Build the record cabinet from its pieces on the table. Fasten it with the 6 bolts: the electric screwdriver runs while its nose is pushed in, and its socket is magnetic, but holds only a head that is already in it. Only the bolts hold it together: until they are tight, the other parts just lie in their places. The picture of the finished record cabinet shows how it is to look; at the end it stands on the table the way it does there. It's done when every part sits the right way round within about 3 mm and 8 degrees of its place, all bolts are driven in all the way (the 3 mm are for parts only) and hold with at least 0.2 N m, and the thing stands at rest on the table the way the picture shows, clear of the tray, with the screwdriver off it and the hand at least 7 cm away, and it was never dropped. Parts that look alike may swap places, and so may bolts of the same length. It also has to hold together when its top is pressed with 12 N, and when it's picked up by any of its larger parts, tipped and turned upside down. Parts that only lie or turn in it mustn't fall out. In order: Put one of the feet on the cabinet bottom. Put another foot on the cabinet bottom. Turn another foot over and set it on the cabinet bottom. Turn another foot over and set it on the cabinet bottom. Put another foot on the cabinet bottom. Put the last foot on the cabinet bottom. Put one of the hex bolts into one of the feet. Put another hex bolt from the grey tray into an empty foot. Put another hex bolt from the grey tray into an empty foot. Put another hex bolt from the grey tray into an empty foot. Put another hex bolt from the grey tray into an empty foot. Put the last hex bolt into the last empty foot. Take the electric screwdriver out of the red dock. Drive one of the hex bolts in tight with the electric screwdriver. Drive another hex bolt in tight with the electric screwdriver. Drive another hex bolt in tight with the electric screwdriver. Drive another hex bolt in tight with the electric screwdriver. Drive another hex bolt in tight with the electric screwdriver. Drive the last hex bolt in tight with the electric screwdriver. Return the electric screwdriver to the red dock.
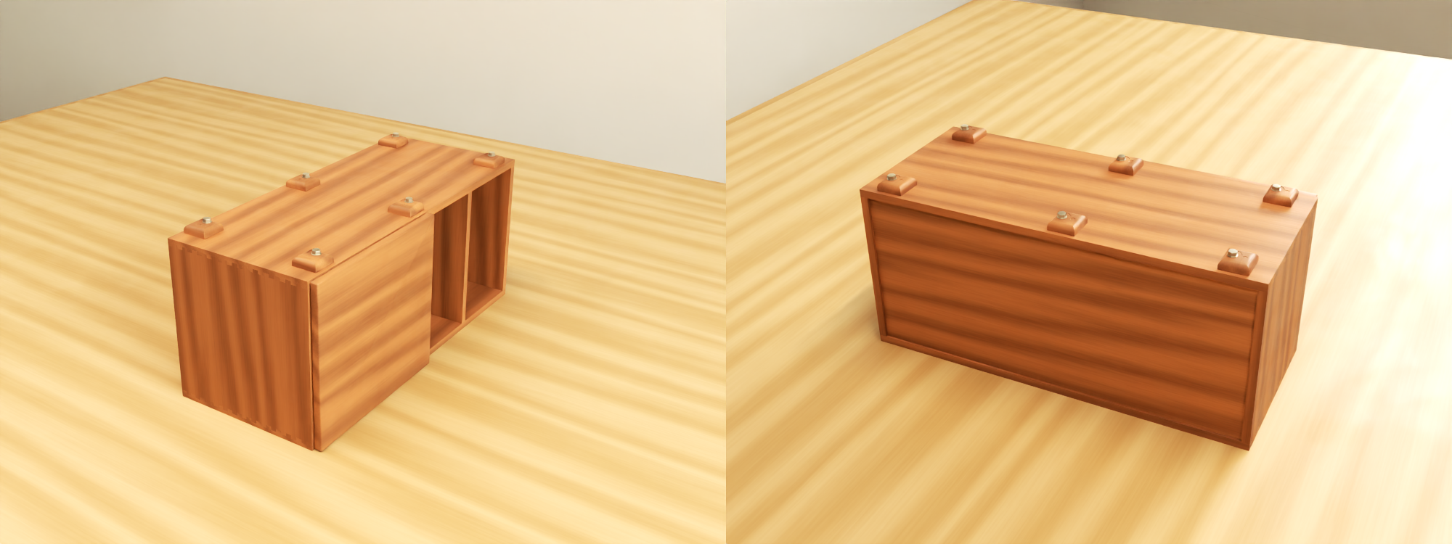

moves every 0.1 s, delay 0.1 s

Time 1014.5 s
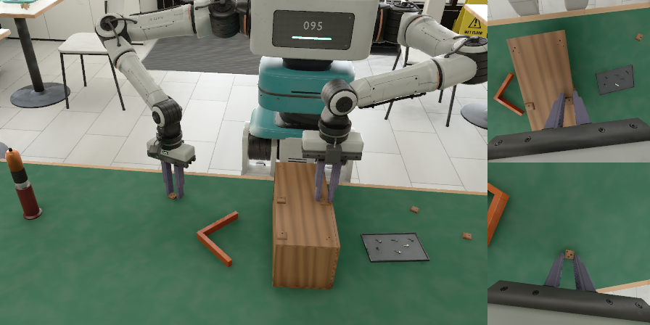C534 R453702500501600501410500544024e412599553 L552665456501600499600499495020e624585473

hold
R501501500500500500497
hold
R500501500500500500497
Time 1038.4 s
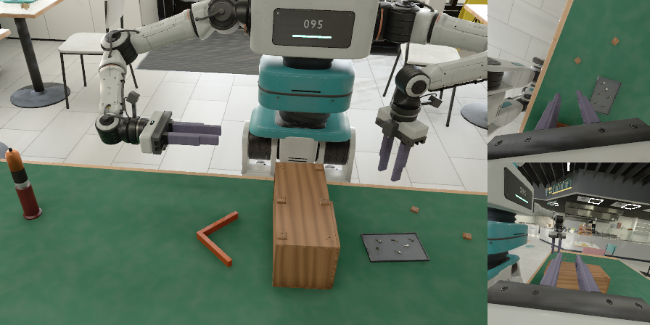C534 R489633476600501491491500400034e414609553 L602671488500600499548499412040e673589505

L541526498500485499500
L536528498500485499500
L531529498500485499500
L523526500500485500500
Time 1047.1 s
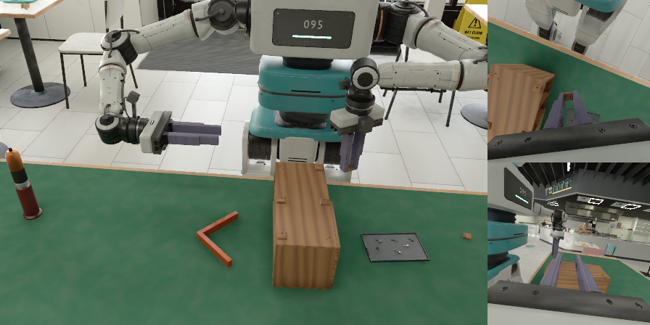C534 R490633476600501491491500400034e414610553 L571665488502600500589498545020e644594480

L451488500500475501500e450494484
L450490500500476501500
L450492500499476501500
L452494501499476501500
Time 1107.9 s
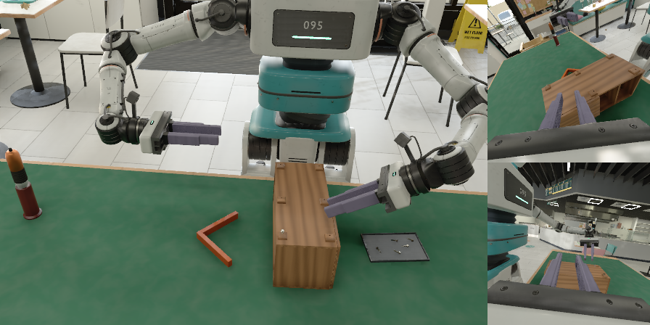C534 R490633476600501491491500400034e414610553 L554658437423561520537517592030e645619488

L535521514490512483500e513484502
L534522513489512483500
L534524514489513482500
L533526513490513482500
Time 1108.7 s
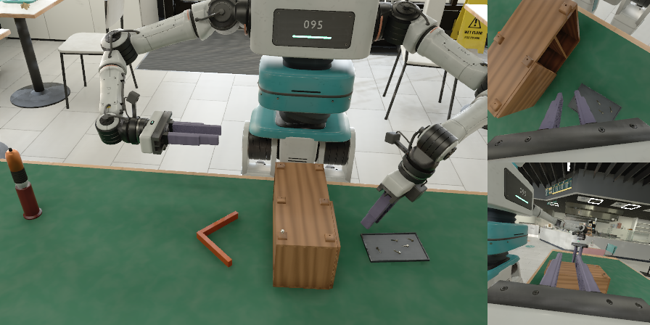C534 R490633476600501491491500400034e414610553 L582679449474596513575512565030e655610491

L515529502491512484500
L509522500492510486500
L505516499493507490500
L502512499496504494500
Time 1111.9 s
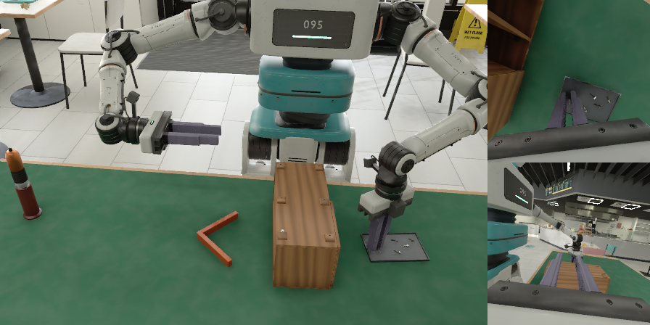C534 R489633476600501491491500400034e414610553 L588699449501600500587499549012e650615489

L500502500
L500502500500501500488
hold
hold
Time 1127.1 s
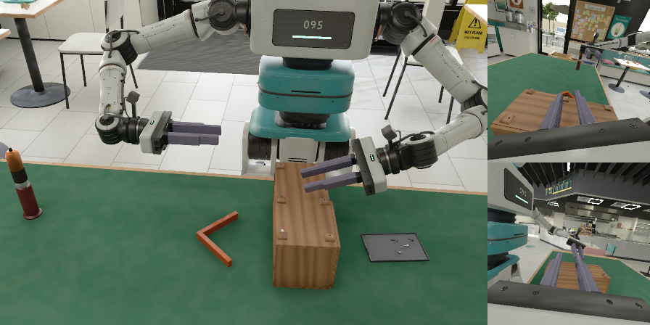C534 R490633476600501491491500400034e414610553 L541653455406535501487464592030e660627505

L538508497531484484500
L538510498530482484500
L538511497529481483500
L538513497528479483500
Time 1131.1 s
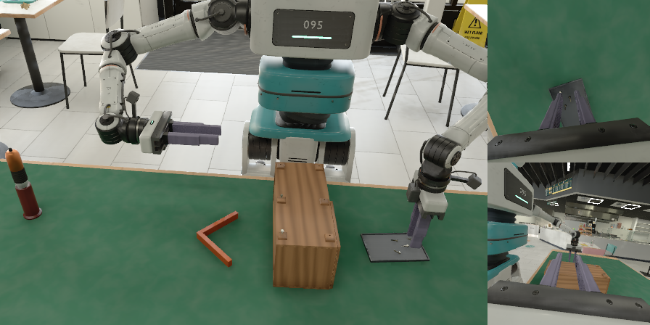C534 R489633476600501491491500400034e414610553 L610694451500600499487499401030e665606498

L499507500500497500500
L500507500500497500500
L500506500
L500505500500499500500
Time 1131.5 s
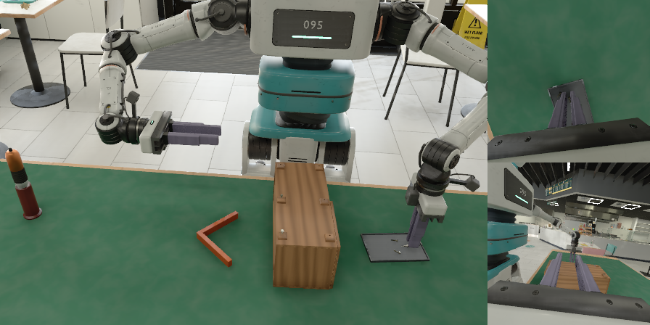C534 R489633476600501491491500400034e414610553 L610696451500600499492499400010e664607498

L500504500500499500500
L500503500
L500503500
L500503500
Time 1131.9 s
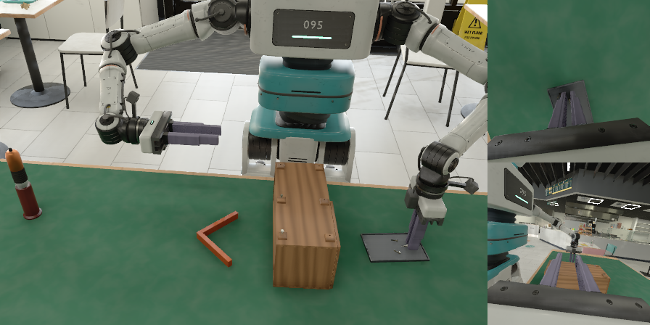C534 R490633476600501491491500400034e414610553 L610698451500600499493499400010e664608498

L499503500
L499503500
L500502500
L501502500500500500490
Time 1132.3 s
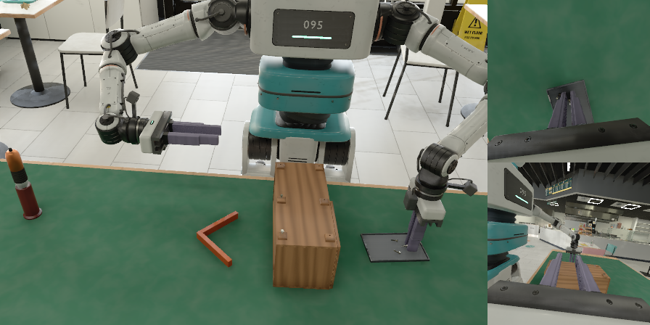C534 R489633476600501491491500400034e414610553 L610699451500600499493499400010e663609498

hold
hold
hold
hold
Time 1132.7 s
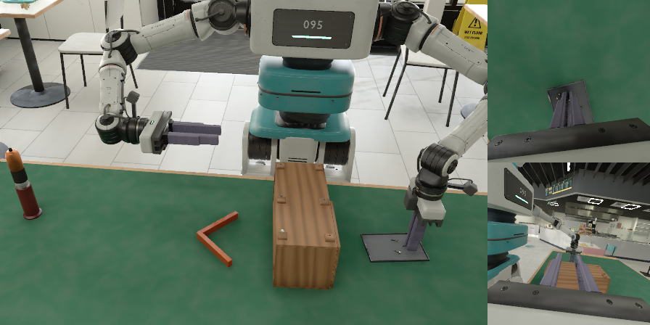C534 R489633476600501491491500400034e414610553 L610699451500600499493499400006e664609498

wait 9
L501501500
L500497500
L500492500500501500500
L498486501500506502500
L494481502501512504500
L488476505501520507500
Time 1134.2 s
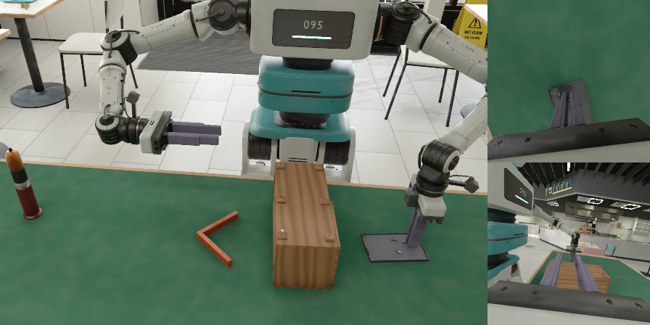C534 R489633476600501491491500400034e414610553 L610696451499600499489499401006e665608499

L482473510501527509500
L477473513500532511500
L473474515499534512500
L470475516497535512500
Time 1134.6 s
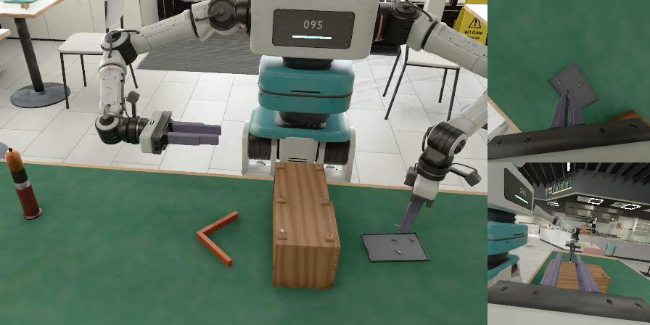C534 R489633476600501491491500400034e414610553 L603685455486599502453496412006e667604501

L470475516495535513500e503493501
L469476516494534514500
L468478516494534514500
L467480516492534514500
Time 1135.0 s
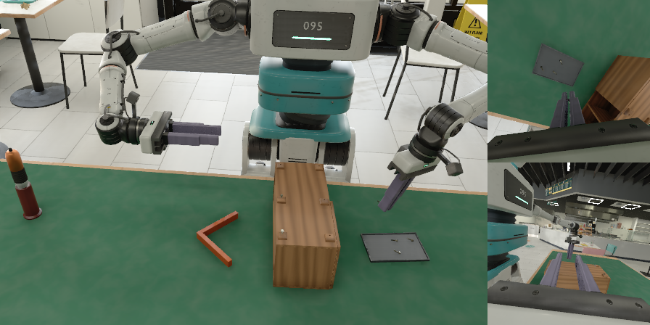C534 R490633476600501491491500400034e414610553 L590674462470595507417478448006e669602501

L466481517490533515500
L466482518489532516500
L467483518487531516500
L466484518486530516500
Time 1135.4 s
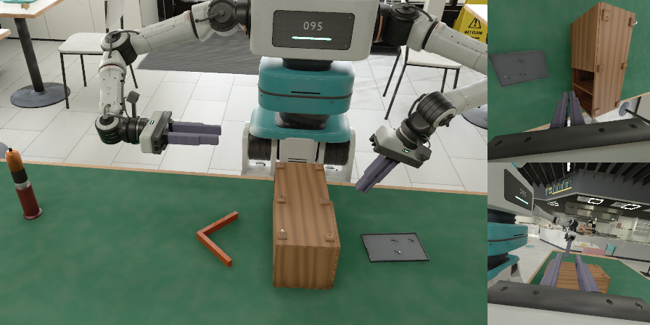C534 R489633476600501491491500400034e414610553 L576665469455588512411455498006e668603501

L466484518485530516500
L466484517483529516500
L465486518482528517500
L465487519482527518500
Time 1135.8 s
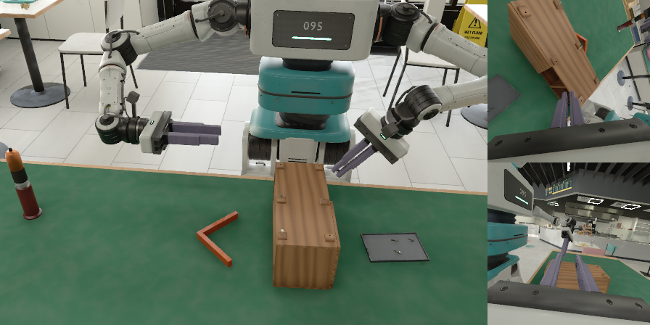C534 R489633476600501491491500400034e414610553 L561659477442579516434442548006e666606499

L465489520481526518500e492510496
L464491518479525518500
L464493516477524518500
L467497514477523519500
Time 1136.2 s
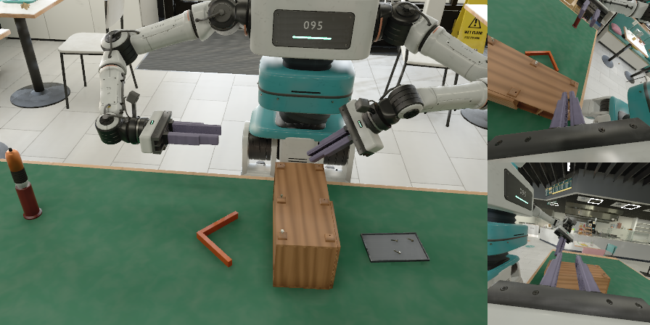C534 R490633476600501491491500400034e414610553 L545654484429568520476450583006e662611497

L472501512477521519500
L479504508477518518500
L486505505478516516500
L491506502484512512500
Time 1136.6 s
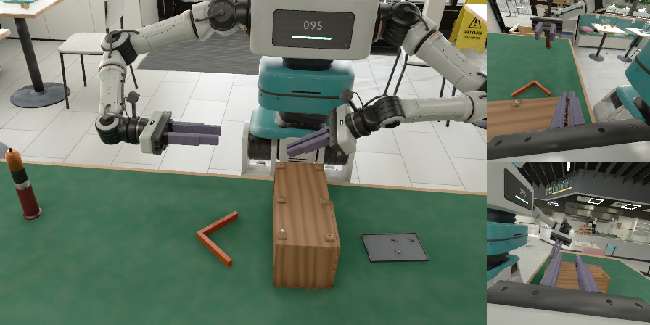C534 R490633476600501491491500400034e414610553 L533655489420555523515481597006e657620497

L494505501489507507500
L498503501494503503500
hold
L500500500
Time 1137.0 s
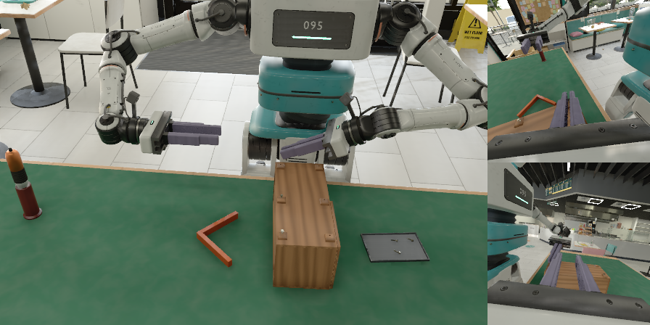C534 R489633476600501491491500400034e414610553 L530657490416549524528502596006e656625499

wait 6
L500501500
L496504501
L492506502
L492506502
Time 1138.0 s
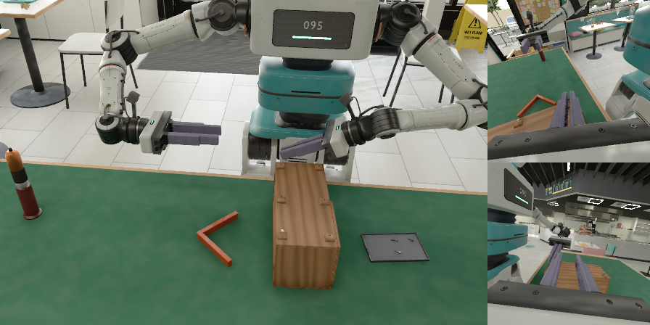C534 R490633476600501491491500400034e414610553 L529657490416549524528502596006e656625499

L496506502
L498505501
L499503500
L500502500
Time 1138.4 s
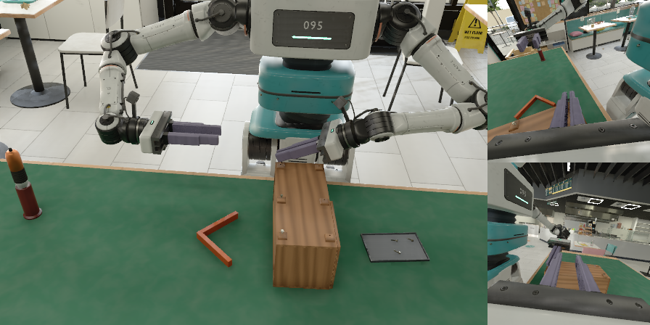C534 R490633476600501491491500400034e414610553 L527660490416549524528502596006e654627499

L500502500
hold
L499501500
hold
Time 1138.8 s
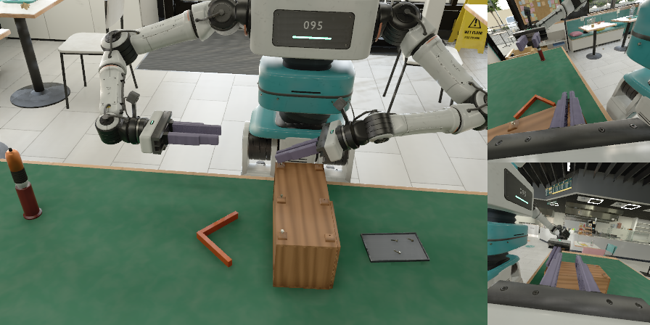C534 R490633476600501491491500400034e414610553 L527660491416549524528502596006e654627499

L499501500
L499501500
L499501500500500501500
L499501500501500503500
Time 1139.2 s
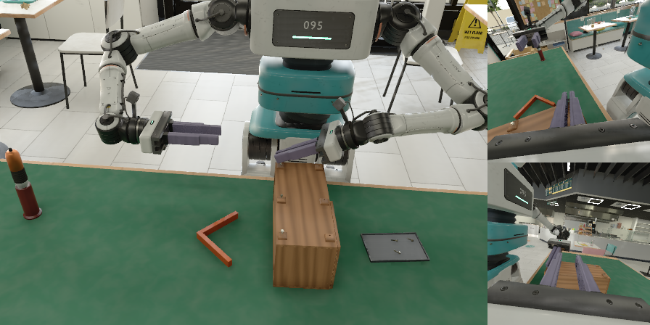C534 R490633476600501491491500400034e414610553 L526661491416549524528502596006e654627499

L500500500502500506500
L501500500503500508500
L502500500503500510500
L502500500503500511500
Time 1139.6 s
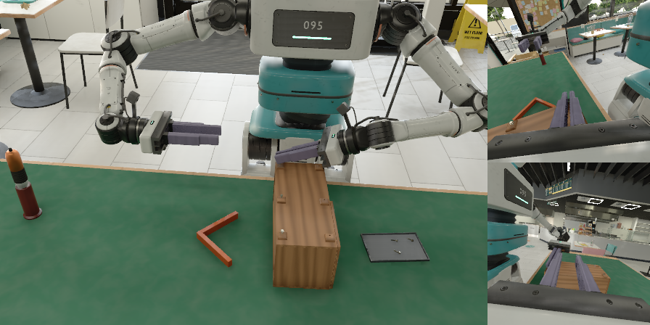C534 R490633476600501491491500400034e414610553 L526661490413541525528502596006e654630502

L502500500503500511500
L502500500502500509500
L502500500502500507500
hold
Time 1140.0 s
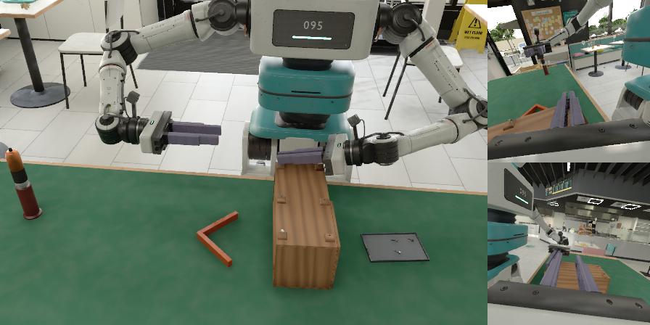C534 R490633476600501491491500400034e414610553 L527661490407526527528503596006e655637509

hold
hold
hold
hold
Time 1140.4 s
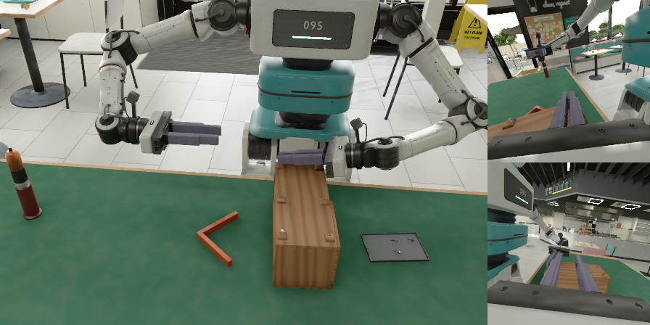C534 R489633476600501491491500400034e414610553 L528661490406523527528502596006e655638511

L500501500
L500502500
L500502500
L500502500
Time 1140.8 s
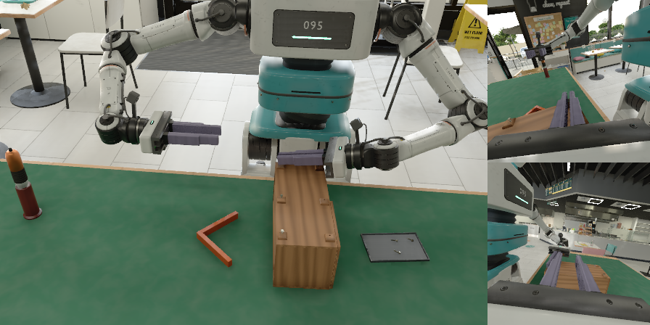C534 R490633476600501491491500400034e414610553 L528662490406523527528502596006e655638511

L500502500
hold
hold
L500501500
hold
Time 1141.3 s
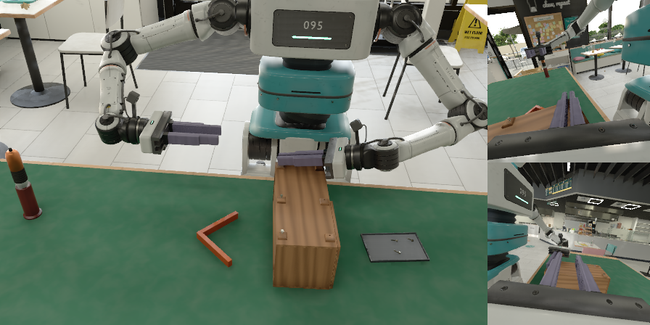C534 R490633476600501491491500400034e414610553 L527662490406523527528502596006e654639511

hold
L500501500500500500500
hold
hold
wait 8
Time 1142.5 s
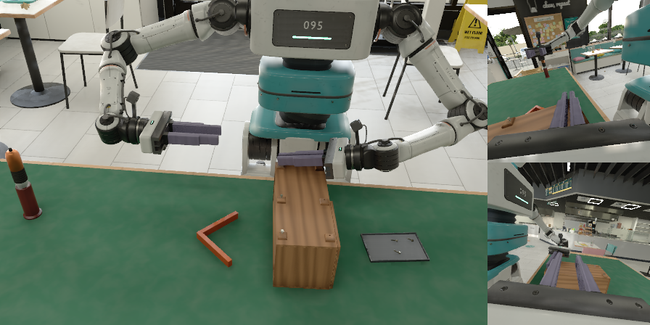C534 R490633476600501491491500400034e414610553 L527662490406523527528502596006e654639511

hold
hold
hold
hold
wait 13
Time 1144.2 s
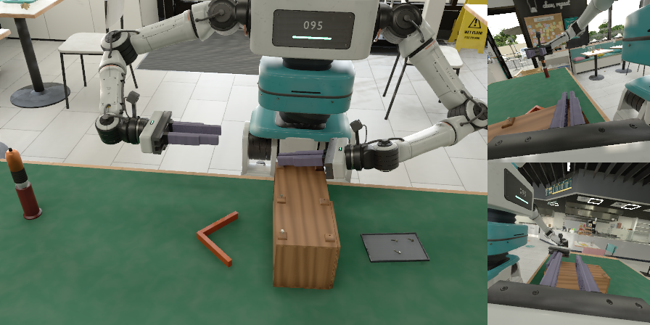C534 R490633476600501491491500400034e414610553 L527662490406523527528502596006e654639511

hold
hold
hold
hold
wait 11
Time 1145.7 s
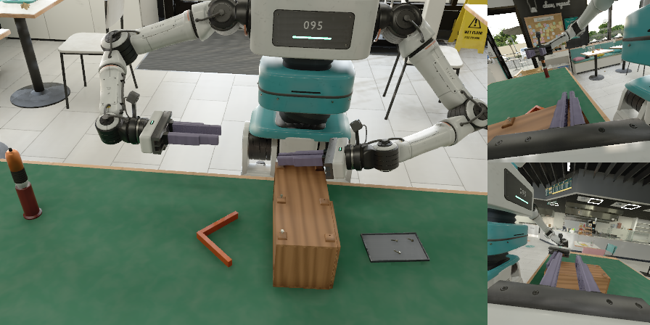C534 R490633476600501491491500400034e414610553 L527662490406523527528502596006e654639511

hold
L500501500500500500514
L500501500500500500509
L501498500
L502494499
L504487498501500499500
L509481497505499496500
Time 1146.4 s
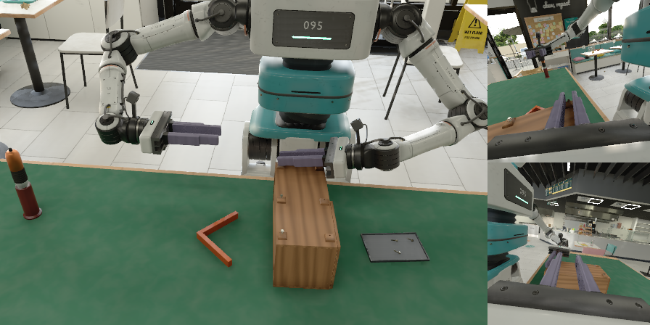C534 R489633476600501491491500400034e414610553 L528661490406523527528502596015e655638511

L515480495510497491515
L522486490517494486500
L527492487522491482500e518465491
L530497485524489480500
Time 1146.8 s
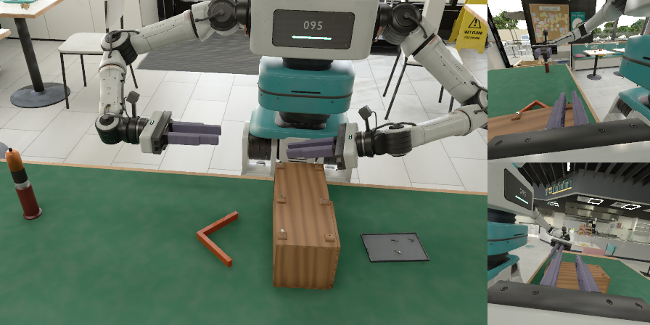C534 R489633476600501491491500400034e414610553 L535654488408531526522484596015e661629508

L532502485525487479500
L532506484525485478500
L531508484524484478500
L531509484523482479500
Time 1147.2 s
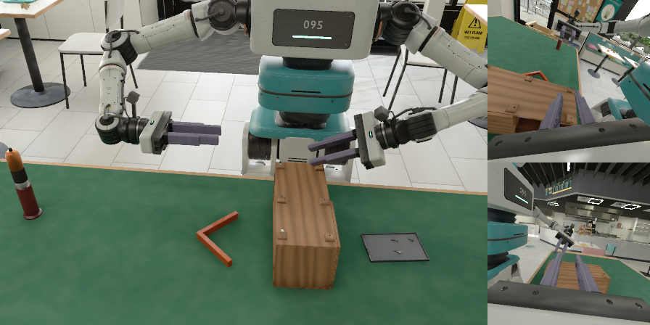C534 R490633476600501491491500400034e414610553 L548654482416549524493447584030e668615506

L531510484522480479500
L532512485521479479500
L532513485520478480500
L532514484518477480500
